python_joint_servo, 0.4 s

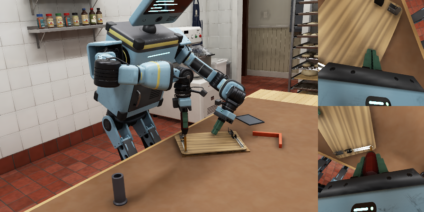R joints 115 45 -100 115 87 -81 25, 445 -191 906, 0 1 -100, 71 -71 -1, 30. L joints 71 24 -60 86 84 -83 108, 451 43 790, -29 -50 -82, -86 51 0, 2. Torso joints 429. Base. Camera 1174 -1157 1352, -64 71 -29, 75 65 -6
right.servo_j([2.011, 0.789, -1.747, 2.002, 1.516, -1.407, 0.431])
right.gripper.move(0.030)
left.servo_j([1.231, 0.422, -1.047, 1.496, 1.461, -1.445, 1.886])
left.gripper.move(0.002)
torso.move(0.429)
base.move(0.000, 0.000, 0.000)

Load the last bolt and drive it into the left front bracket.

right.servo_j([2.058, 0.778, -1.697, 2.012, 1.583, -1.462, 0.420])
right.gripper.move(0.000)
left.servo_j([1.229, 0.425, -1.046, 1.504, 1.451, -1.439, 1.896])
left.gripper.move(0.000)
